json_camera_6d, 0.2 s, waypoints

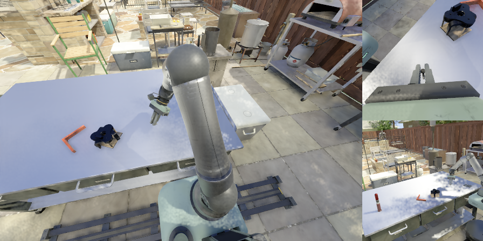R -159 11 689, -43 86 28, -75 -52 41, 10. Base. Head -13 52. Camera 651, 0 -62 -78
{"arm": {"position": [-0.159, 0.011, 0.689], "rotation": [-0.500, 0.032, -0.866, -0.749, -0.517, 0.413], "gripper": 0.010}, "base": [0.000, 0.000, 0.000], "head": [-0.234, 0.902]}

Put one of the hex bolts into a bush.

{"arm": {"position": [-0.211, 0.008, 0.680], "rotation": [-0.436, -0.091, -0.895, -0.744, -0.523, 0.416], "gripper": 0.000}, "base": [0.000, 0.000, 0.000], "head": [-0.233, 0.902]}
